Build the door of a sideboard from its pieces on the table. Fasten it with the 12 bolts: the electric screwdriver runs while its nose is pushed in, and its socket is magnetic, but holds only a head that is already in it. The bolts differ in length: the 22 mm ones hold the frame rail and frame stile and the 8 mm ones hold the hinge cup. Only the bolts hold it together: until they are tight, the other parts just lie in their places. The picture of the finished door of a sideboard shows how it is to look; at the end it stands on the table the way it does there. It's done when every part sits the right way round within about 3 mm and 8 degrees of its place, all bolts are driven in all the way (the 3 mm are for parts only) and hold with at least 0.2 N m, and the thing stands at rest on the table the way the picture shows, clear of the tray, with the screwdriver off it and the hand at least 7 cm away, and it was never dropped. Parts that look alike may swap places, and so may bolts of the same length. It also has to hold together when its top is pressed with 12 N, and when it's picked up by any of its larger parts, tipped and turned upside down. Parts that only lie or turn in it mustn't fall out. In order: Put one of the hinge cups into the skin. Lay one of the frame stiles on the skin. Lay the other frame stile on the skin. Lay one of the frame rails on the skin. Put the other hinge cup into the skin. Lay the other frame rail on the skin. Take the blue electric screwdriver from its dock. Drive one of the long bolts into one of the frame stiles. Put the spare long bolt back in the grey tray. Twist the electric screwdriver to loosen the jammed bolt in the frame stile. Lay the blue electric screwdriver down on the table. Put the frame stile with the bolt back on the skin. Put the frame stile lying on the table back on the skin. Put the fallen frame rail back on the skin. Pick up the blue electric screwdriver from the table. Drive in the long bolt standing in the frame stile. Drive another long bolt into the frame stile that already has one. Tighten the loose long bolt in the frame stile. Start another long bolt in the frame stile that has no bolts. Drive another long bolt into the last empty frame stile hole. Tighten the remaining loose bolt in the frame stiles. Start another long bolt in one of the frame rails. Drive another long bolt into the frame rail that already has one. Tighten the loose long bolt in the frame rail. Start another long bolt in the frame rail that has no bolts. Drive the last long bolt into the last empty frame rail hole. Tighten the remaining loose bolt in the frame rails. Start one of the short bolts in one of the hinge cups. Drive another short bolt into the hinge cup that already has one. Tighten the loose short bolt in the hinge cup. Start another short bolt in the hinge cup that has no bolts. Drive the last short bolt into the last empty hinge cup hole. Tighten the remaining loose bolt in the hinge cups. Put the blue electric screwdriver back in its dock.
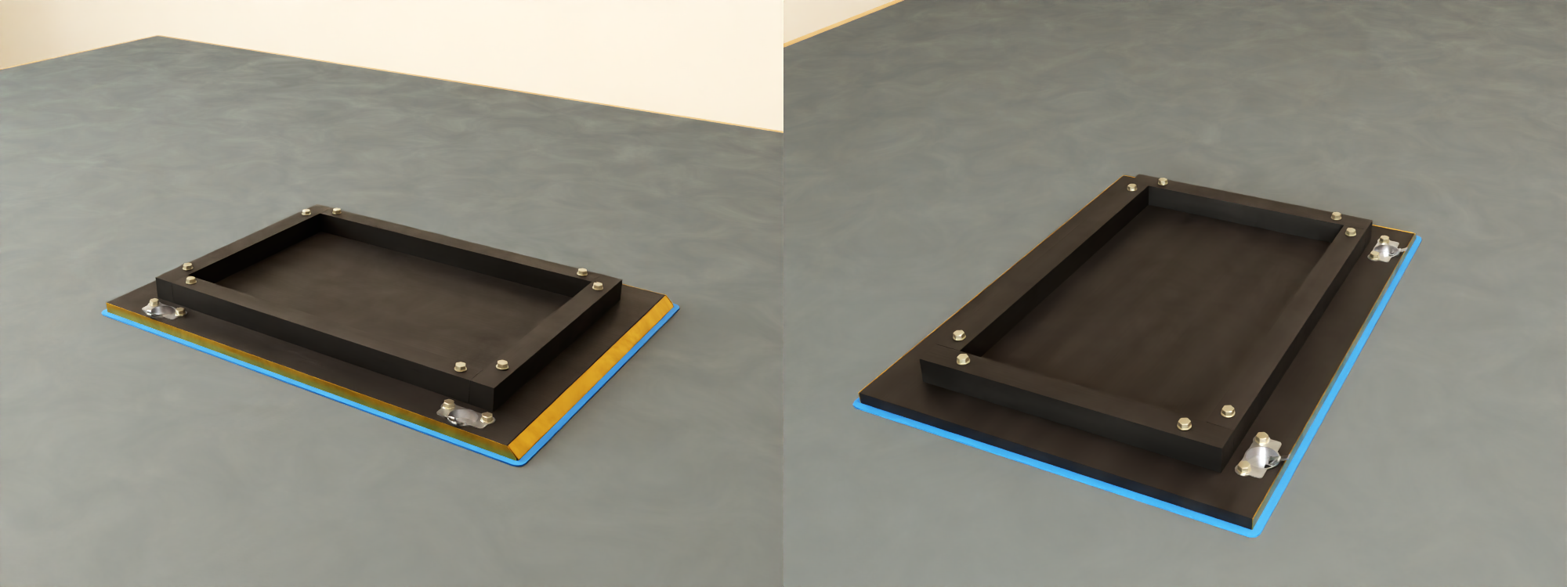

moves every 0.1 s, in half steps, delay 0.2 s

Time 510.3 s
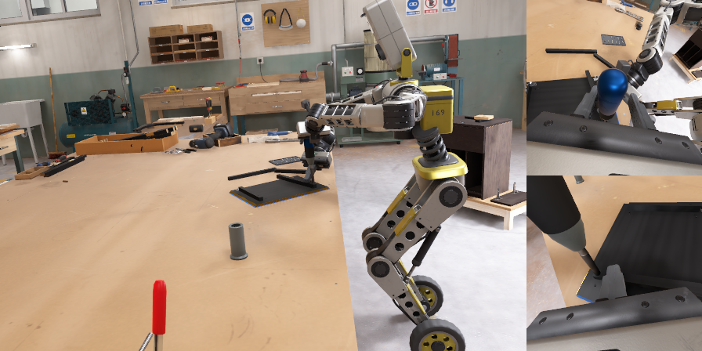C515 R534617675454557432417500556000e573571781 L539579673493555583600499509052e593547576

L493490504487502501500
L490486504483502502500
L491488505477502501500
L493492504473502499500
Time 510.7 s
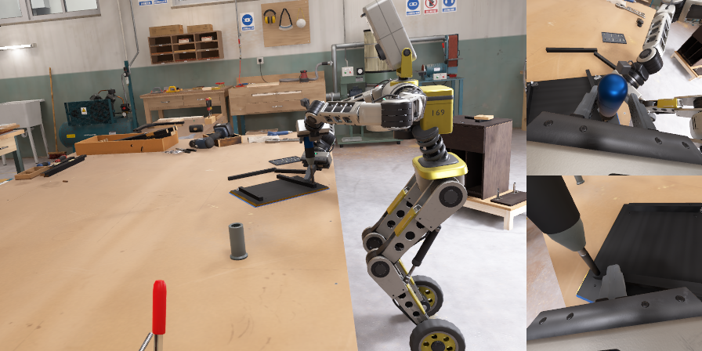C515 R534617675454557432417500556000e573571781 L538578674493557582600500508052e591545577

L494498500469502498500
L496504495466500498500
L499508493465500496500
L498508491465500496500
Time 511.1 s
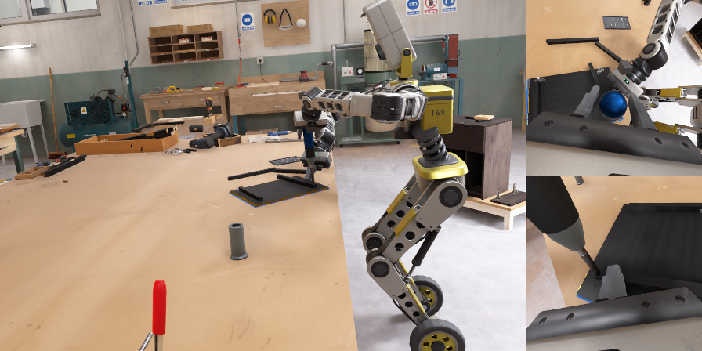C515 R534617675454557432417500556000e573571781 L537575674494573568600502506052e585540580

L496508493463500497500
L496506493463500497500e470458536
L496506490463500497500
L496504490465500496500
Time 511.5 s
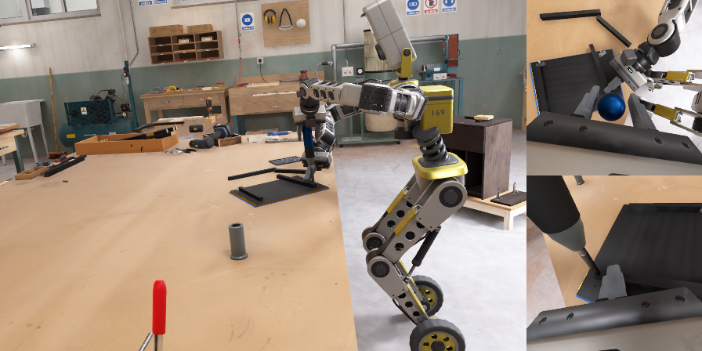C515 R534617675454557432417500556000e573571781 L538577673496588547600502506052e578534586

L498504491465500496500
L498504491466500498500
L498504491467500499500
L498504491472500498500
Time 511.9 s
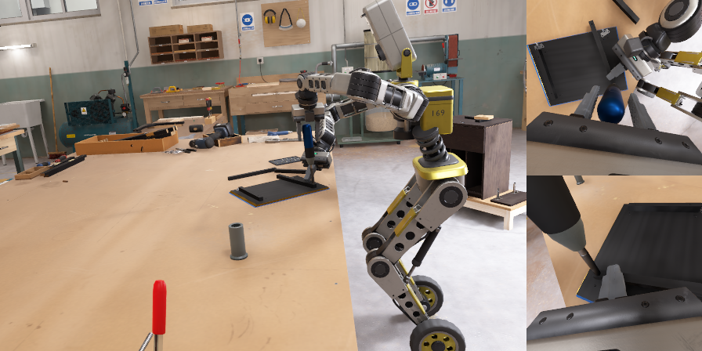C515 R534617675454557432417500556000e573571781 L538577671498598522600501505052e572526595

L498502494479500497500
L498502494487500498500
L497502497493500498500
hold
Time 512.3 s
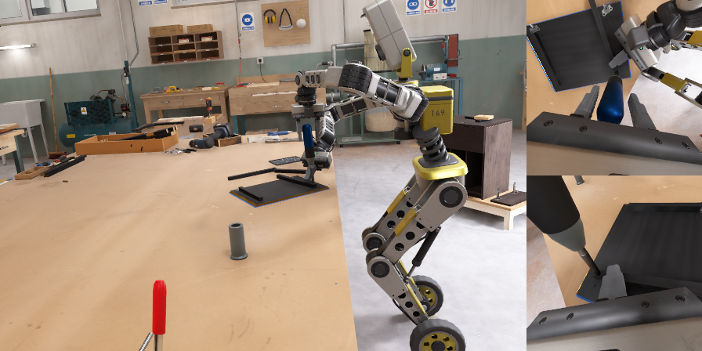C515 R534617675454557432417500556000e573571781 L538577669499600501600501505052e568521603

hold
hold
hold
L497502500500530500500
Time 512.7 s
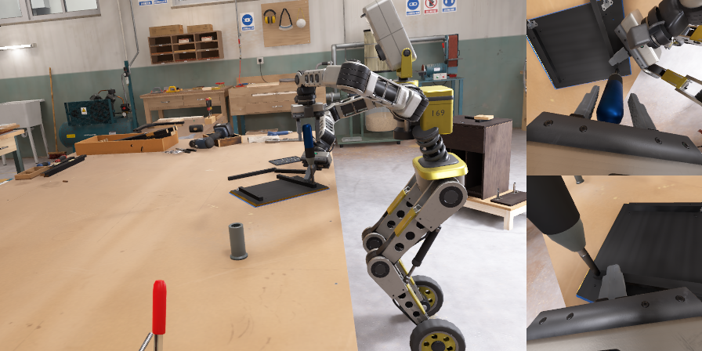C515 R534617675454557432417500556000e572571781 L538577669500600498600500505052e567520604

L496504498500572500500e497506497
L496504498500596500500
L496502501500602500500
L497502500499604498500
